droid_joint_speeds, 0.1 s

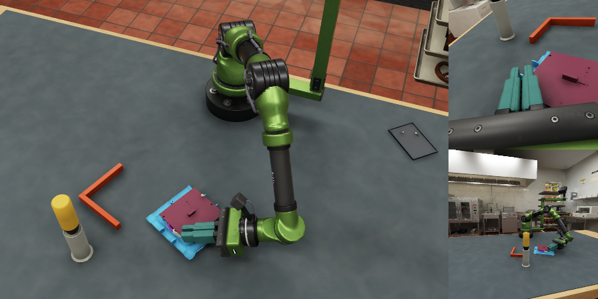R joints -31 63 2 81 -104 109 -68, 473 58 43, 25 -94 -24, -97 -26 0, 6. Camera 990 333 993, -61 -23 -76, -35 94 0

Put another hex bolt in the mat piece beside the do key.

[0.00, 0.00, 0.00, 0.00, 0.00, 0.00, 0.00, 0.94]
